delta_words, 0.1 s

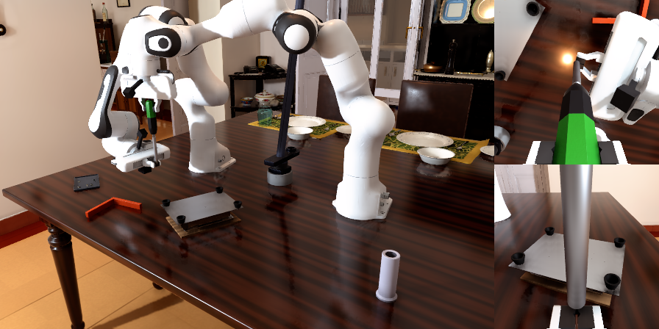R -332 480 1330, 75 11 -65, -66 0 -76, 2. L -325 282 1324, 0 100 0, -90 0 43, 28. Camera 632, -1 35 94, 100 2 0

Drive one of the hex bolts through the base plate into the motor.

R up 2 tipaway 0 close 2 L down 6 close 28
